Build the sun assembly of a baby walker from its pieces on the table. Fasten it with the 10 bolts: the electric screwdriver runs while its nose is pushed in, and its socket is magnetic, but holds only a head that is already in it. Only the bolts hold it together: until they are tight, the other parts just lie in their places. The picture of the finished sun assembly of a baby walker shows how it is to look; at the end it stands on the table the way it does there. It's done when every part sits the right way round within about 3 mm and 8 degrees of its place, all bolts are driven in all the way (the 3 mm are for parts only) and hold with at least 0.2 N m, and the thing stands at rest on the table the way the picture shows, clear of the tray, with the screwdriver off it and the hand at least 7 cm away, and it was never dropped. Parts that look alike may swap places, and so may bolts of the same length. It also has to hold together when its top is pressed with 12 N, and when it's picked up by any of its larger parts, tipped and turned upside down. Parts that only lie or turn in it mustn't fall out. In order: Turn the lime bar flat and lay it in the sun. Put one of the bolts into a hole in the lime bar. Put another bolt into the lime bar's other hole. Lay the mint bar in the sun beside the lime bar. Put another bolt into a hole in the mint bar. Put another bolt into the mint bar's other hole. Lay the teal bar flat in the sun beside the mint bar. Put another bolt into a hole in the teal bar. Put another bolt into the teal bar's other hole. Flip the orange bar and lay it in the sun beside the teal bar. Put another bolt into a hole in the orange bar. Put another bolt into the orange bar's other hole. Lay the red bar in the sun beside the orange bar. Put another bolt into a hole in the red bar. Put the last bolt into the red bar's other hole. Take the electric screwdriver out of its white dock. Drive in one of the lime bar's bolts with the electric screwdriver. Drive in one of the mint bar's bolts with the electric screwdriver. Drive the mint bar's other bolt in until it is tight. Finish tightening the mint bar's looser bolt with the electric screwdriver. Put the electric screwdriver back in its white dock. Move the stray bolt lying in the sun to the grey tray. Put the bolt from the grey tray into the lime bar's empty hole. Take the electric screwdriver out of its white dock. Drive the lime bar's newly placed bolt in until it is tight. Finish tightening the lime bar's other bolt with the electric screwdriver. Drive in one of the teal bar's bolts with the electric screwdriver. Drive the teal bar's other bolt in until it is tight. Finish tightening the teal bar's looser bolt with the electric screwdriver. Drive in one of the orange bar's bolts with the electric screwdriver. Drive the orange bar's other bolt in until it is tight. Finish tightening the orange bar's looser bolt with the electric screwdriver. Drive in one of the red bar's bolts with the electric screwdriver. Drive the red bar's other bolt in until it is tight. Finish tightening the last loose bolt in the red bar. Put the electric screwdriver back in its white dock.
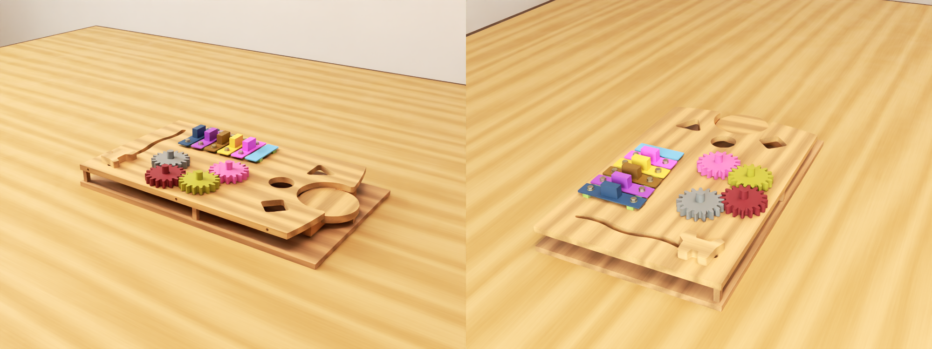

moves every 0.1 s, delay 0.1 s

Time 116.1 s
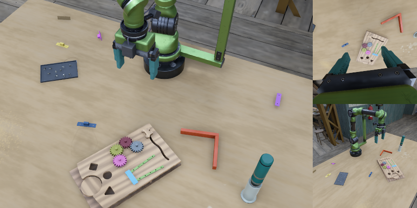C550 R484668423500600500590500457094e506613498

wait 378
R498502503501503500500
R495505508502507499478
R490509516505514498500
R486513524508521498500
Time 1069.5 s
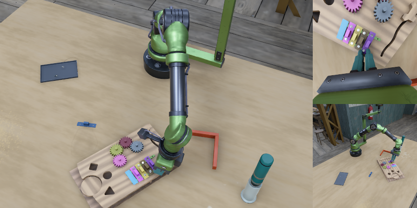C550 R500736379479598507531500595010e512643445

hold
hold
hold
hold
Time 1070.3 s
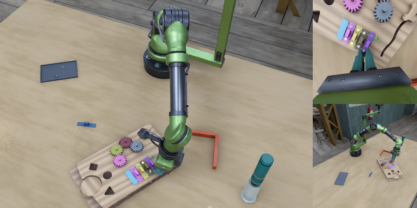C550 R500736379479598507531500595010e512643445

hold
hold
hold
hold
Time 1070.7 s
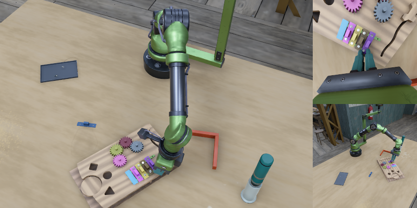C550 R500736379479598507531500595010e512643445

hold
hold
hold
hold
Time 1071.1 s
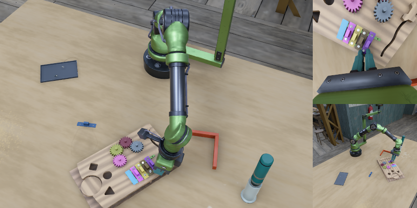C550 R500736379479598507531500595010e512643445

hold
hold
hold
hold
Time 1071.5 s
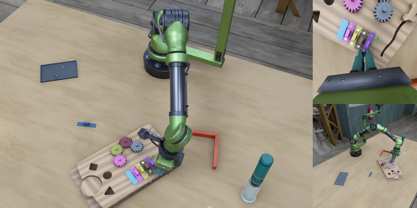C550 R500736379479598507531500595010e512643445

hold
hold
hold
hold
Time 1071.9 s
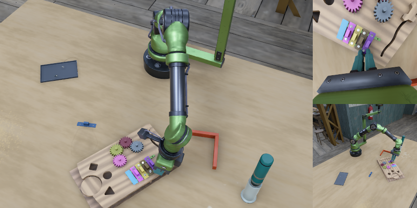C550 R500736379479598507531500595010e512643445

hold
hold
hold
hold
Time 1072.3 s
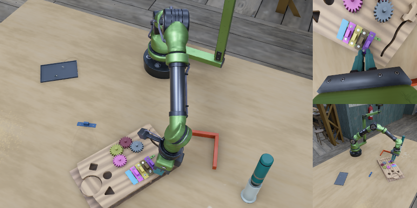C550 R500736379479598507531500595010e512643445

hold
hold
hold
hold
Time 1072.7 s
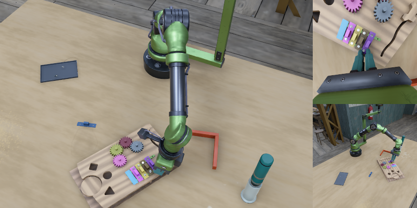C550 R500736379479598507531500595010e512643445

hold
hold
hold
hold
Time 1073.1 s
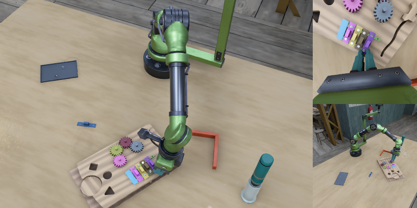C550 R500736379479598507531500595010e512643445

hold
hold
hold
hold
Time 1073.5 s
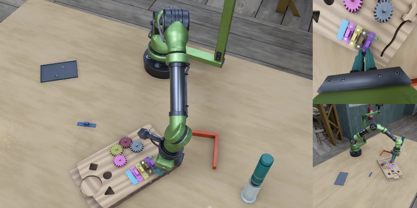C550 R500736379479598507531500595010e512643445

hold
hold
hold
hold
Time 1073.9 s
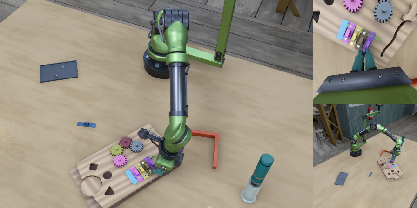C550 R500736379479598507531500595010e512643445

hold
hold
hold
hold
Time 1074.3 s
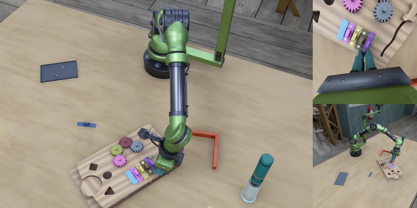C550 R500736379479598507531500595010e512643445

hold
hold
hold
hold
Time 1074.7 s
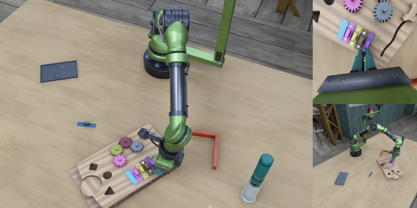C550 R500736379479598507531500595010e512643445

hold
hold
hold
hold
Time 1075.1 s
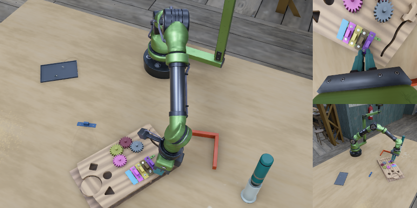C550 R500736379479598507531500595010e512643445

hold
hold
hold
hold
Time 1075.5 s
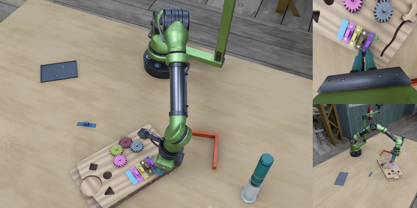C550 R500736379479598507531500595010e512643445

hold
hold
R500498500
R499492500
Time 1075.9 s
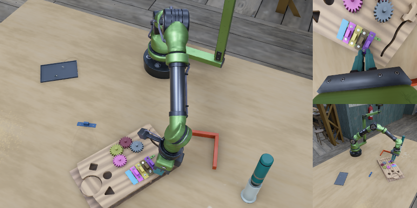C550 R500736380479598507531500595010e512643445

R495486503500502500522
R485485511500509499500
R474487520500516498500
R465492527500522497500
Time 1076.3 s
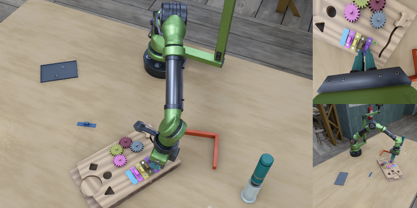C550 R495730383481598508540500592010e511640447

R461497530500526496500
R459498532499528496500
R458498533499528497500
R458499532498527497500
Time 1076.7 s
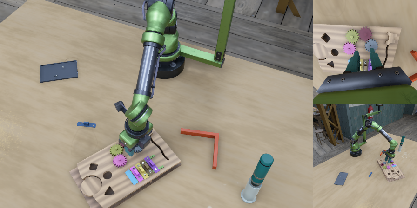C550 R480729395489599513569498573032e503633454

R458500530496526498500
R457497529495527499500
R456495529495527499500
R457499529494527499500
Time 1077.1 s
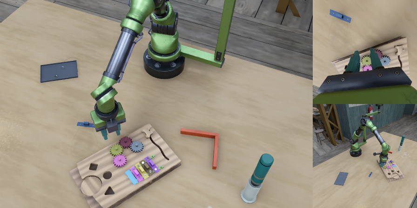C550 R458728411498600509594499534032e495628461

R460505528494525500500
R465511525496522501500
R472514521498518501500e490504499
R479514516499513500500
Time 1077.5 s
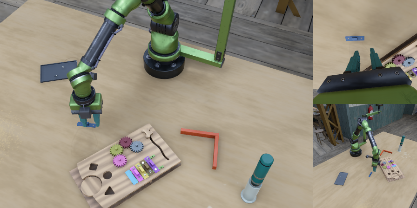C550 R442731423500600501600500497032e488627466

R486510510499508500500
R491506506499505500500
R495503504
hold
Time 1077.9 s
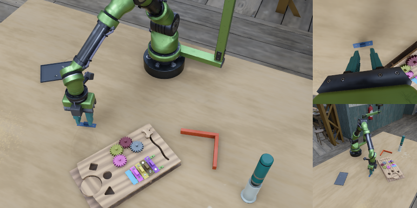C550 R436734427500600500599499486032e484629465

R500501500
hold
hold
hold
hold
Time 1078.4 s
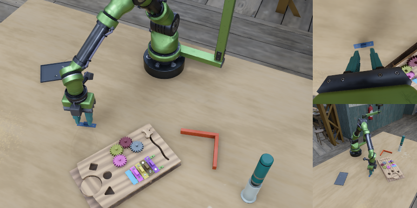C550 R436735427500600500599500486032e484629465

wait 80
R500504501
R499510503
R500515504
R501516503
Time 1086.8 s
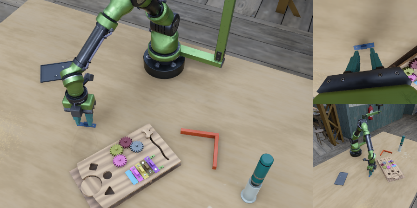C550 R436737428500600500599500486032e483629465

R500513501500501501500
R499508501
R500504500500500500500
R500502500
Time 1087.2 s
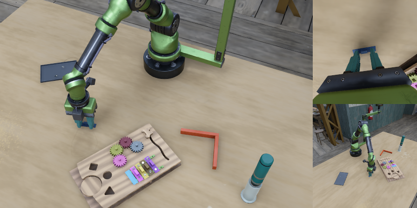C550 R436743429500600500599500485032e482631463

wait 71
R500500500500500500468
hold
hold
hold
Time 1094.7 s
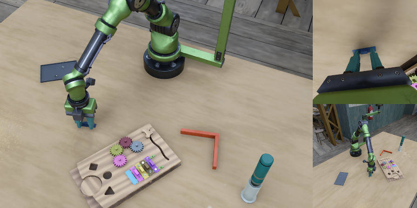C550 R436743429500600500599500485032e481632462

hold
hold
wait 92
R500496500
R501489500
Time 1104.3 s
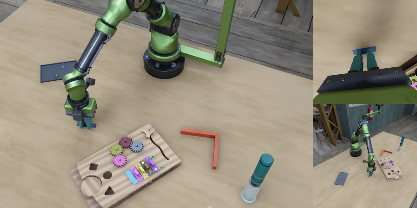C550 R436743429500600500599500485017e481632462

R506479497500494500500
R513471492501486500500
R522470486501477500500
R530475482501469499500
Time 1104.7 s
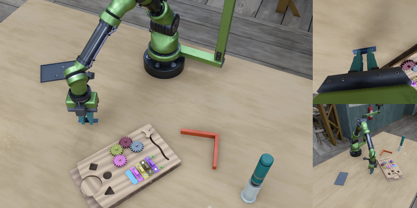C550 R440733426500600500600500500017e485628466

R535482480502466499500
R536489479502465499500
R537495479502465498500
R537500480502465497500
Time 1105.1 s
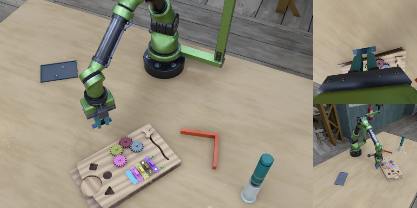C550 R455726417500600503586498551017e491624469

R537502481502465497500
R537502481501466497500e509503491
R537500481500465498500
R537498482500465498500
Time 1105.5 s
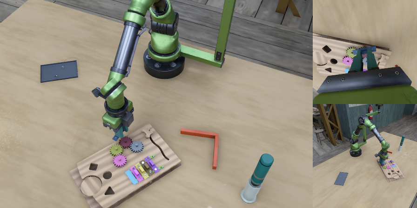C550 R472726408502600506547494588017e494625466

R536499482499465498500
R535501481498465498500
R536502482498465499500
R537502483497466499500
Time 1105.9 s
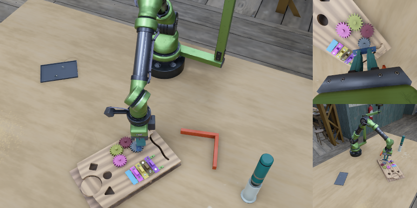C550 R488726400501600505494495600017e497627463

R534502484496469499500
R529501486496472499500
R521503490497480500500
R512507495499489500500
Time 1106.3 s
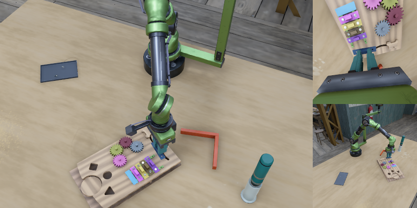C550 R502727393500600500451500587017e499629460

R505508498500495500500
R502506499499498500500
hold
R500501500500500500500
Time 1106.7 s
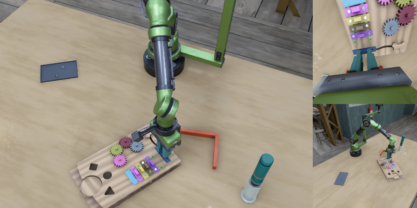C550 R504730392500600499444500583017e500630458

hold
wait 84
R497502498
R493505495
R491508493
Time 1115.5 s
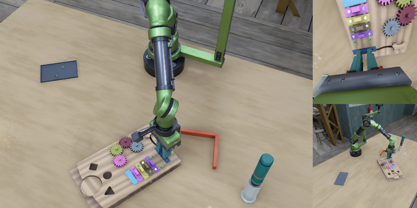C550 R504730392500600499444500583017e499630457

R490509493
R493508495
R497506497
R499505498
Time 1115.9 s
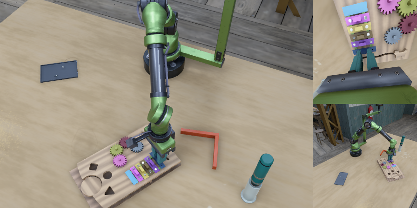C550 R500734389500600499444500583017e497633454

R499504500
R500503500
hold
hold
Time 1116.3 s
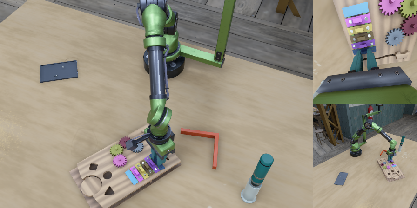C550 R500735389500600499444500583017e497634453

hold
hold
hold
hold
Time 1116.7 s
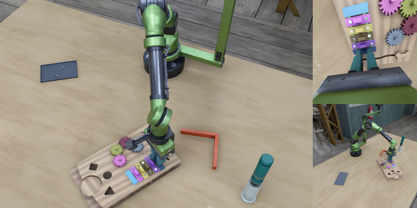C550 R500735389500600499444500583017e497634453

hold
hold
hold
hold
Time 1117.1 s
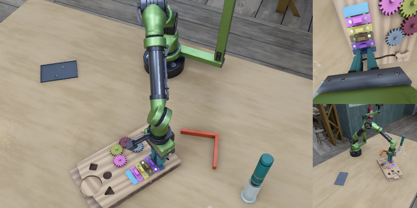C550 R500735389500600499444500583017e497634453

hold
hold
hold
hold
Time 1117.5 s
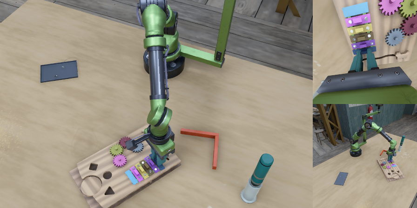C550 R500735389500600499444500583017e497634453

hold
hold
hold
hold
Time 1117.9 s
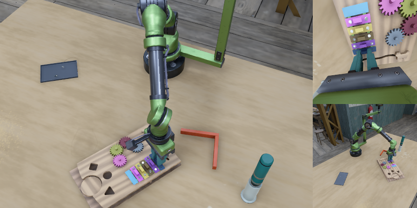C550 R500735389500600499444500583017e497634453

hold
hold
hold
hold
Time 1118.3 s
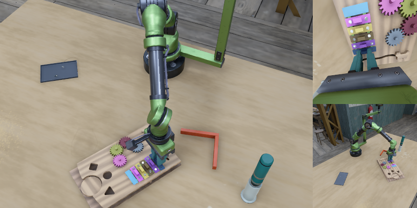C550 R500735389500600499444500583017e497634453

R500501500
hold
hold
R500500500
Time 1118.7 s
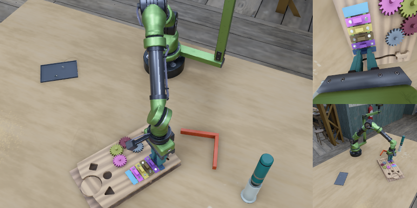C550 R500735389500600499444500583017e497634453

hold
hold
hold
hold
